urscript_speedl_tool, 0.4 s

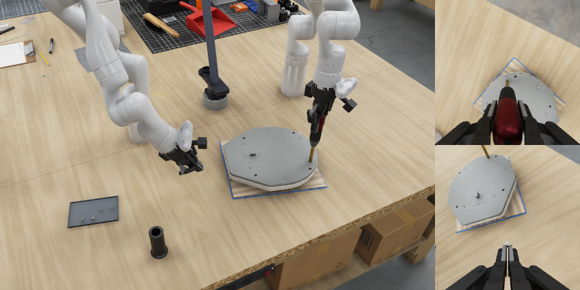R -63 865 859, 49 84 21, -4 27 -96, 2. L 304 769 947, 1 100 -1, -64 0 -77, 34. Camera 1741, 0 67 74, 100 0 0

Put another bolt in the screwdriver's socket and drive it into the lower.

speedl(in_tool([0.058, -0.019, 0.028, 0.06, 0.02, -0.71]), a=5) # right
rq_move(255) # right
speedl(in_tool([0.000, 0.001, 0.002, 0.00, 0.00, 0.00]), a=5) # left
rq_move(196) # left
